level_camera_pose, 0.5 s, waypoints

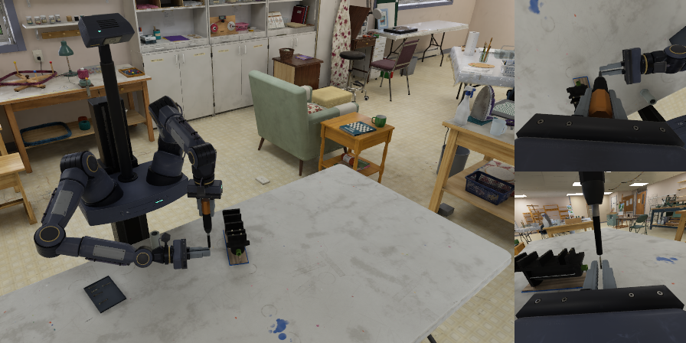R -176 954 1073, 98 6 19, 19 1 -98, 7. L -166 775 1073, 1 100 1, -100 1 7, 28. Base. Camera 1081, 1 50 87, 100 -1 0
R456739518598506519519501402007 L458694518501600501400501507028 B500500500

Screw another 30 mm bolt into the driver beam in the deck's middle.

R443741515596521519526464410009 L465687538501600501421500562000
